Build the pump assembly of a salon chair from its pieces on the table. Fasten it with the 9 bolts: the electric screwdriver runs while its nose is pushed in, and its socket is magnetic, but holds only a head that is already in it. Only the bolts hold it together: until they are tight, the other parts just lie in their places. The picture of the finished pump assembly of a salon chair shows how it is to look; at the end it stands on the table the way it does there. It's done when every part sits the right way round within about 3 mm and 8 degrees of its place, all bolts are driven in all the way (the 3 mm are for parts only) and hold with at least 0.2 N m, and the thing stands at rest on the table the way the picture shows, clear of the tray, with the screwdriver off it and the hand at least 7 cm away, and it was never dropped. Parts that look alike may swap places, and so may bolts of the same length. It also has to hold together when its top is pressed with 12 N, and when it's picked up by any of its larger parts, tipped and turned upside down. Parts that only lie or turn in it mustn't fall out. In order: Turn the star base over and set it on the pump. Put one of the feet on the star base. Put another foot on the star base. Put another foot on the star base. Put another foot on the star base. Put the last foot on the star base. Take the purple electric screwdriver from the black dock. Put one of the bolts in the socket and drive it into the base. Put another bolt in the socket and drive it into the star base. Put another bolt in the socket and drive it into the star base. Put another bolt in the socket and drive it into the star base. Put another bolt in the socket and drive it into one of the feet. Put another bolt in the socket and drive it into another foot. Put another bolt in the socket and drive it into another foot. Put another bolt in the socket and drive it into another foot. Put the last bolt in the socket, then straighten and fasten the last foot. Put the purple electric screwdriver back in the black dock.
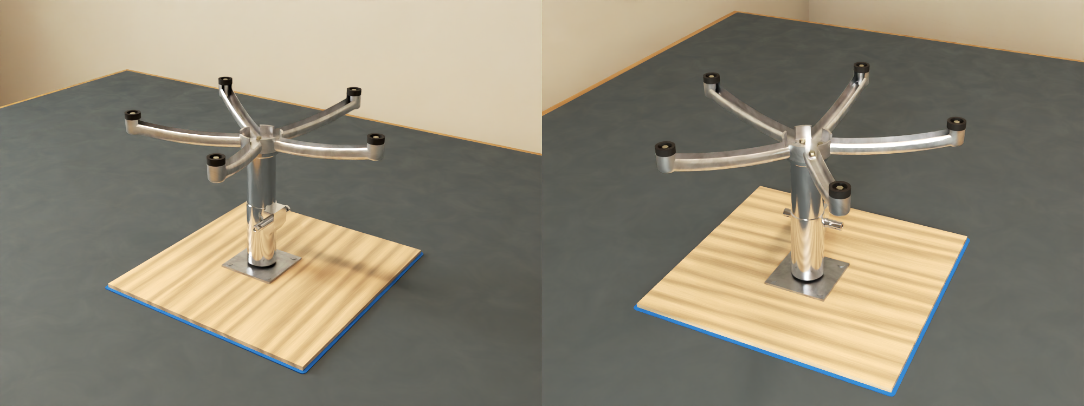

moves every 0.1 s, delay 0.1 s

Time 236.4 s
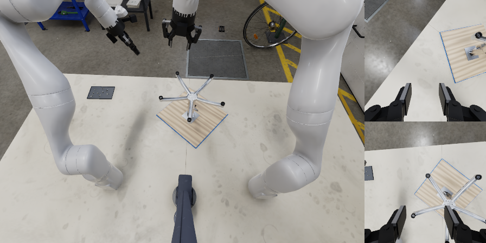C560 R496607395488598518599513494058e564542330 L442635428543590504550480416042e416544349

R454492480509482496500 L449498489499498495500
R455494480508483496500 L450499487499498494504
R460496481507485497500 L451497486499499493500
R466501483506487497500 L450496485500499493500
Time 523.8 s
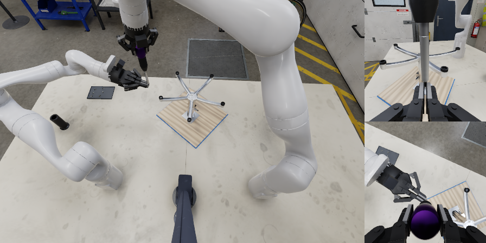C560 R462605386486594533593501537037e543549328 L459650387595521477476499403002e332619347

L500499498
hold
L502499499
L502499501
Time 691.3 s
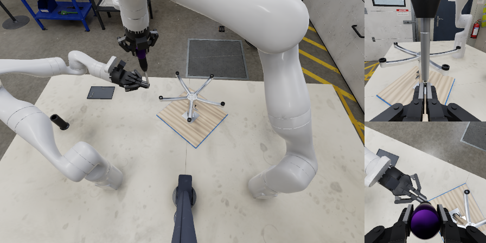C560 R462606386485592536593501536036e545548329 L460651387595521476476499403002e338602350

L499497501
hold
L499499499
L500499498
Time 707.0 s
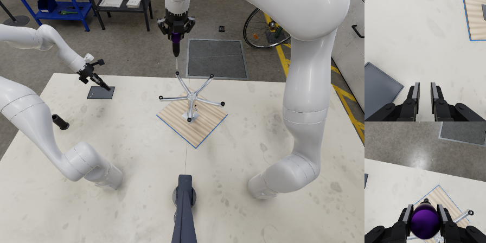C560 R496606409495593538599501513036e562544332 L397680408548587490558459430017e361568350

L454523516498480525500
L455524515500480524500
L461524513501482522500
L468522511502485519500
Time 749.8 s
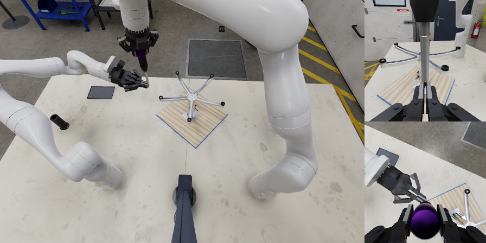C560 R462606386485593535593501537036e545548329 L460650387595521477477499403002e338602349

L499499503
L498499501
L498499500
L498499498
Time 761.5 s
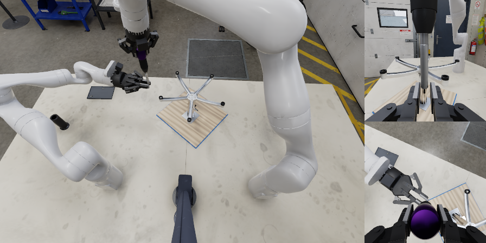C560 R462608387486593535593500537036e545548329 L461649387597500476477499403015e334620351

hold
L500501501
L498502501
L495503501
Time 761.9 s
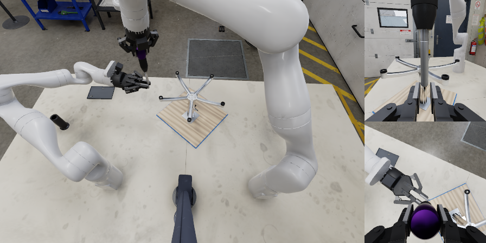C560 R462607387485592535593501537036e545548329 L461650387597500477477499403015e334620351

R500497499 L488506503499500502500
R501495499 L481509505499500506500
R504493495 L473513507498500511500
R509492490 L465517509497500516500
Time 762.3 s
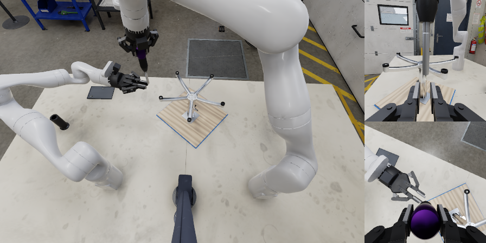C560 R462606386485592535593501537036e545548329 L456652388597504477477497403015e333618349

R517492482 L459520510496499521500
R524494476 L456520511495497524504
R525499473500499500500 L456521511495496526500
R524504475 L455522511495496526500
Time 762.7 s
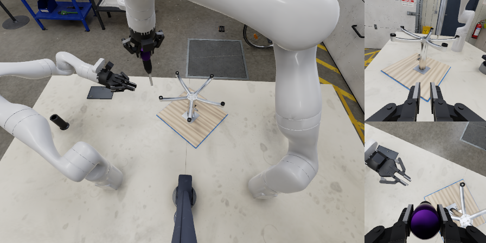C560 R469603379485592536593501537036e554542323 L439660393593530478482485403015e336600345

R519506480499499500500 L455521512496496526497
R512505487 L454521511497495526500
R506503493 L454521511497494526500
L453521511497493526500
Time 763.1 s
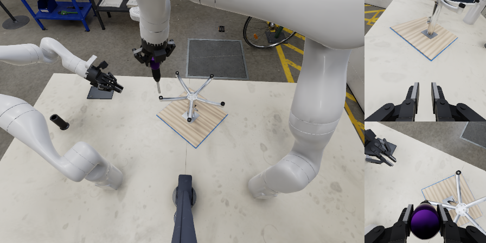C560 R477606371484592535592501538036e564536316 L419669398577561482497476403016e344583344

L453521512498492526500
L453521512500491525500
R500500500 L454522511500491525500
L454522511501491525504
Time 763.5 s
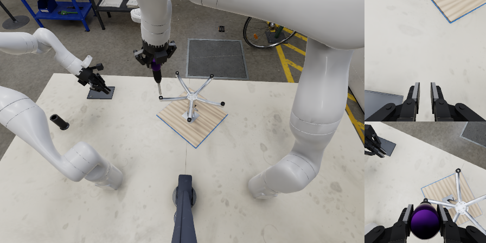C560 R477606370485592535592501538036e564536316 L399678403552584488518475405016e353571344

L456523512502490525500
L455524511503490524500
L461523510503491521497
L466521508503492518500
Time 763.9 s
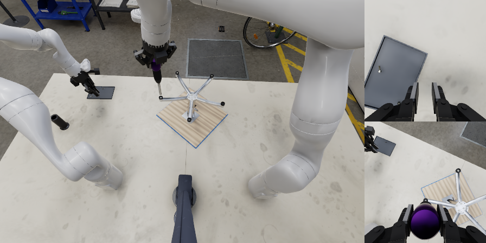C560 R477606370485592535592501538036e564536316 L379688408521598495538487408020e364563348

L477518506502495513500
L486513504502497509500
L494510502
L499508501501500502500
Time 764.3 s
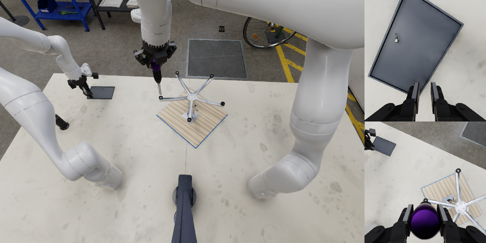C560 R477606370484592535592501538036e564536316 L368695411502600499548498412017e370563353

L500506500
L501504500
L502502501
L505502501
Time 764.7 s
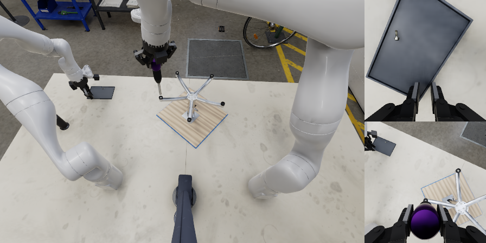C560 R477606370484592535592501538036e564536316 L367698411501600500548500412017e371563354

L507502502
L507502503
L506502503
L506502503
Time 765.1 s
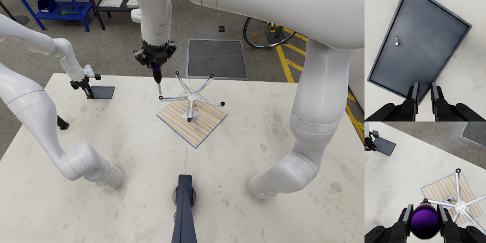C560 R477606370484592535592501538036e564536316 L369698412500600501548500412017e372563355

L506502502
L507502503
hold
hold
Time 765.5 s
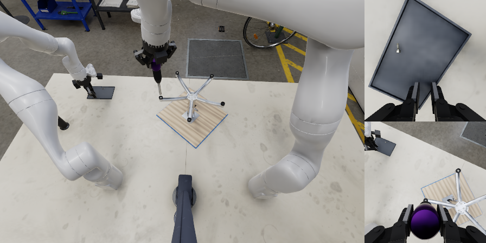C560 R477606370484592535592501538036e564536316 L372698413500600500548500412017e373563356

L500500499
L500497499500500500503
L499495500500501500500
L497495502500504500496
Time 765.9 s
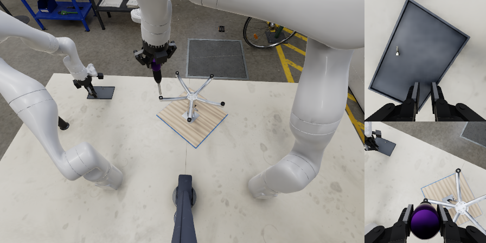C560 R477606370484592535592501538036e564536316 L372697413500600500548500412017e374563356

L494497502500508500500
L492498502500512500489
L490497503500514500500
L489496503500514500500
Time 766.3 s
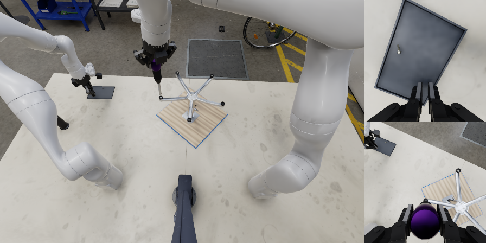C560 R477606370484592535592501538036e564536316 L370696414500600500537500407009e372563355

L491497502500511500500
L494498501500508500500
L497499501
hold
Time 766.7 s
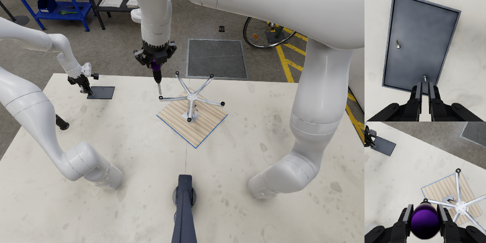C560 R477606370484592535592501538036e564536316 L366694415500600500521500402009e368565353

hold
hold
hold
L500500500
hold
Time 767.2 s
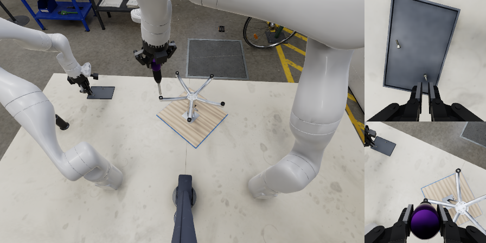C560 R477606370484592535592501538036e564536316 L366694415500600500521500402009e368565353

hold
hold
hold
hold
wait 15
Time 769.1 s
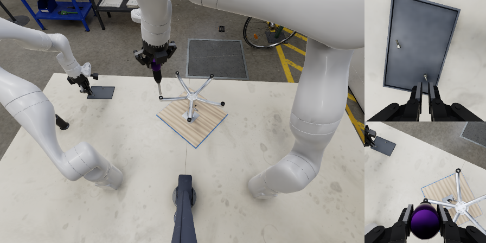C560 R477606370484592535592501538036e564536316 L366694415500600500521500402009e368565353

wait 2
R500500500
R500502500
R500504500
R500505501
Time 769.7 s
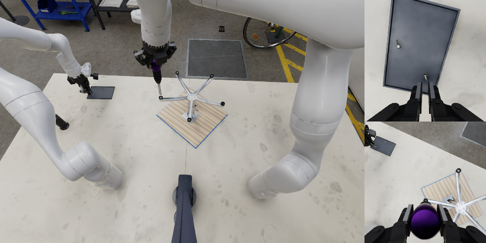C560 R477607370484592535592501538036e564536316 L366694415500600500521500402009e368565353

R500505501
R500504501
R500503500
R500502500
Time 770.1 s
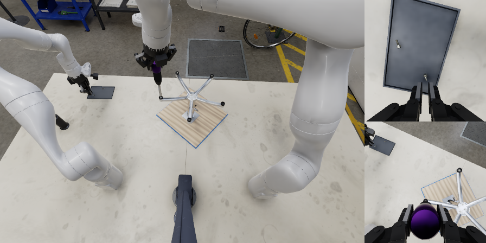C560 R477609370484592535592501538036e564536316 L366694415500600500521500402009e368565353

R500502500
R500501500
hold
R500500500
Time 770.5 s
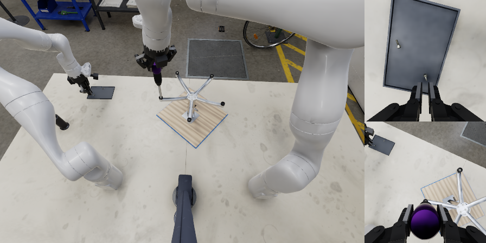C560 R477610371484592535592501538036e564536316 L366694415500600500521500402009e368565353

hold
R500501499
R500502499
hold
R499503500
R500504500
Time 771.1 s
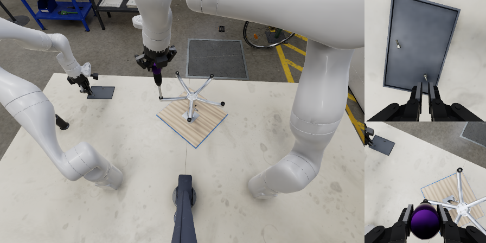C560 R477610370484592535592501538036e564536316 L366694415500600500521500402009e368565353

hold
R500504500
hold
hold
hold
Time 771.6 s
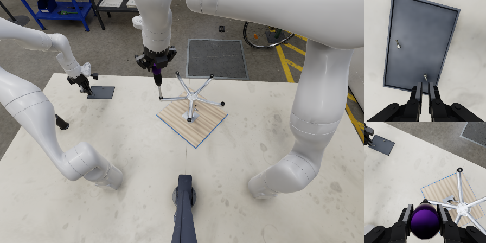C560 R477611370485592535592501538036e564536316 L366694415500600500521500402009e368565353

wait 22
R500502500
R500499501
R500498501
R500498500
hold
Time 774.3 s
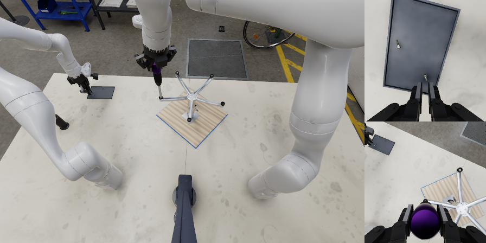C560 R477610371485593535592501538036e564536316 L366694415500600500521500402009e368565353

R499499500
hold
R500500500
hold
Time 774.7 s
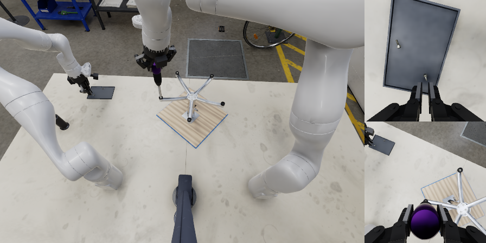C560 R477610370484592535592501538036e564536316 L366694415500600500521500402009e368565353

R500500500
R500500500
R500501500
R500501500
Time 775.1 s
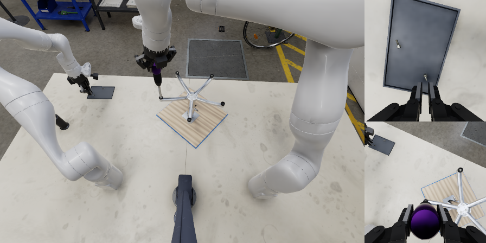C560 R477611370484592535592501538036e564536316 L366694415500600500521500402009e368565353

R500501500
hold
hold
R501500500
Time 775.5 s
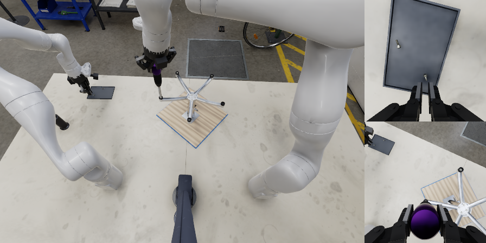C560 R477612370484592535592501538036e564536317 L366694415500600500521500402009e368565353

hold
R500499500
hold
hold
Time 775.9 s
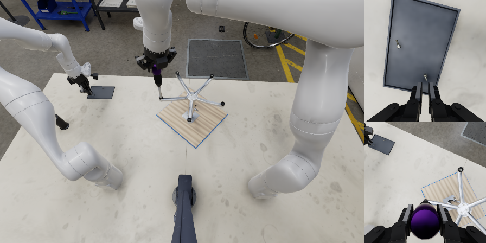C560 R477612371484592535592501538036e564536316 L366694415500600500521500402009e368565353

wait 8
R501498500
hold
hold
R500499499
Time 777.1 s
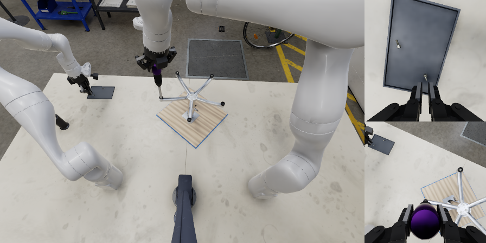C560 R477611371484592535592501538036e564536316 L366694415500600500521500402009e368565353

R500500499
hold
R500500500
R500501500
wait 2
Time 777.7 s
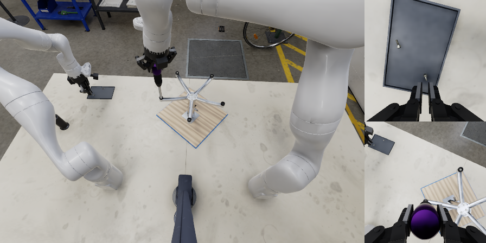C560 R477612370484592535592501538036e564536316 L366694415500600500521500402009e368565353

R500501500
hold
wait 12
R500501502
R500502502
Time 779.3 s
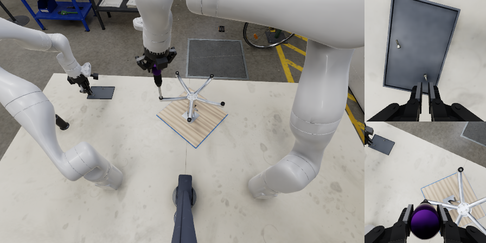C560 R477612370484592535592501538036e564536316 L366694415500600500521500402009e368565353

R500502502
hold
R500500500
hold
hold
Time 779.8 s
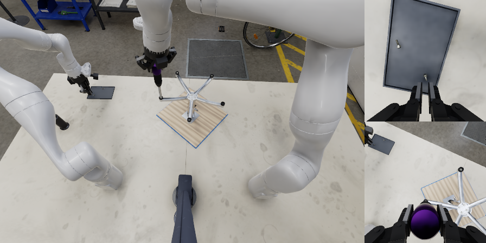C560 R477612371484593534592501538036e564536317 L366694415500600500521500402009e368565353

R500501500
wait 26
R501501501
R503501501
hold
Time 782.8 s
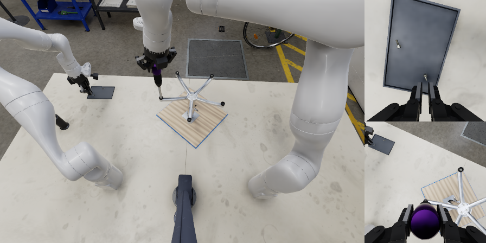C560 R477612371484592535592501538036e564536317 L366694415500600500521500402009e368565353

hold
R500501500
R499501500
R499501500
